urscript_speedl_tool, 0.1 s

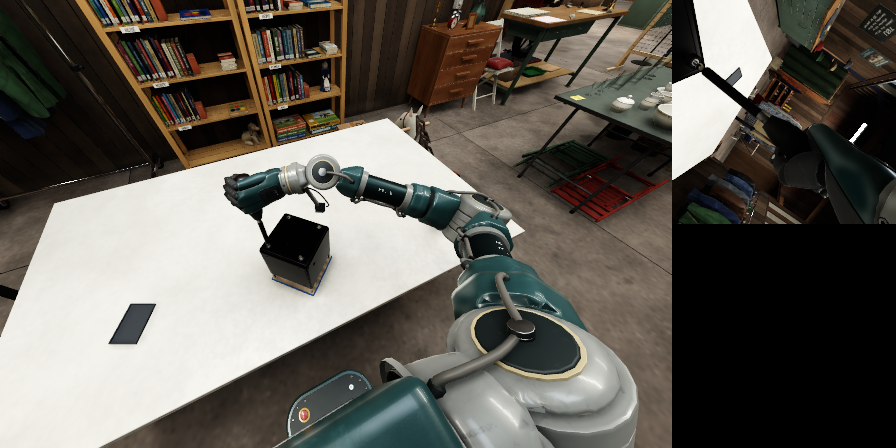R -239 354 374, -85 15 50, -50 8 -86, 0, tips 37 65 102, 19 35 72, 5 34 72, -9 30 68, -20 28 66. Base. Head -25 52. Camera 714, 0 79 61, 100 0 0

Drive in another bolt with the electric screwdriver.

speedl(in_tool([0.019, -0.009, 0.016, -0.02, 0.07, 0.08]), a=5)
rq_move(255)
set_thumb([0.000, 0.000, 0.000])
set_index([0.000, 0.000, 0.000])
set_middle([0.000, 0.000, 0.000])
set_ring([0.000, 0.000, 0.000])
set_little([0.000, 0.000, 0.000])
set_base([0.000, 0.000, 0.00])
set_head([0.00, 0.00])
